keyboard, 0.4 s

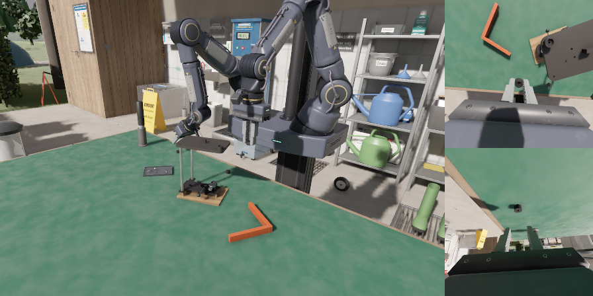R -201 437 1174, -53 71 47, -66 0 -75, 35. L 94 286 784, 1 100 0, -75 1 66, 17. Base. Camera 501, 1 37 93, 100 -3 0

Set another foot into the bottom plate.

L> a60 r16 w31 x17
